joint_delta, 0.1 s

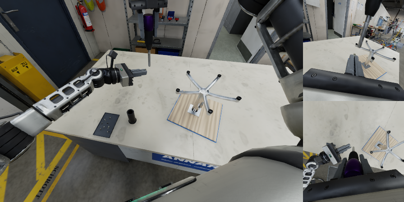R joints 112 22 -94 61 -74 104 40, 538 -151 433, 0 -1 -100, 0 -100 1, 37. L joints 59 15 -68 69 -53 34 -73, 542 -124 271, 16 -97 -19, -99 -17 0, 2. Torso joints 471. Base. Head -18 50. Camera 114 -24 580, 61 -20 -77, -31 -95 0

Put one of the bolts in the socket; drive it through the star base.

R501500500500500501500490 L505475498475496496499498 B500500500
